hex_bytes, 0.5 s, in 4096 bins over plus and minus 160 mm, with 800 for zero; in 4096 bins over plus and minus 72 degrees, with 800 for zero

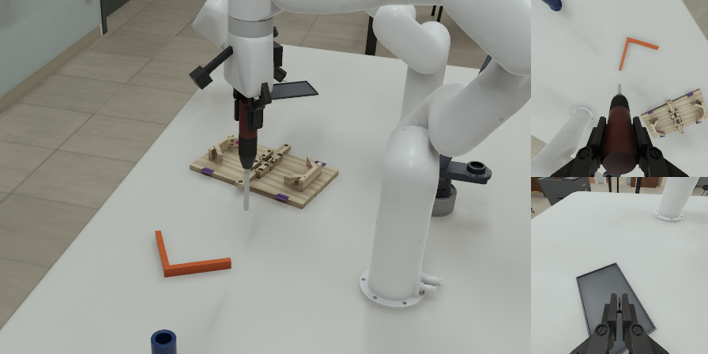R 67 833 2001, 83 54 -11, -13 -1 -99, 6. L -8 561 1166, 1 100 0, -50 0 87, 34. Camera 896, 2 51 86, 100 -4 0

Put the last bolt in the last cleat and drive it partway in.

90993F8148B379A591FFF800800800800800800FFF
